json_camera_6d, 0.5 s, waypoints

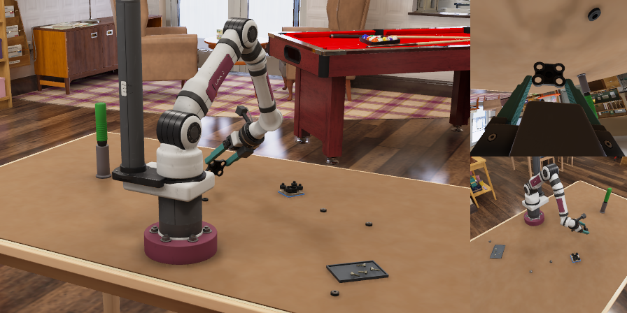R -47 13 2109, -58 46 67, -78 -9 -62, 61. Camera 701, 1 -96 -28
{"arm": {"position": [-0.047, 0.013, 2.109], "rotation": [0.225, 0.884, -0.410, -0.781, -0.088, -0.619], "gripper": 0.061}}

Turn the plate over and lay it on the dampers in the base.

{"arm": {"position": [0.014, 0.036, 2.140], "rotation": [0.330, 0.941, -0.078, -0.682, 0.181, -0.709], "gripper": 0.051}}
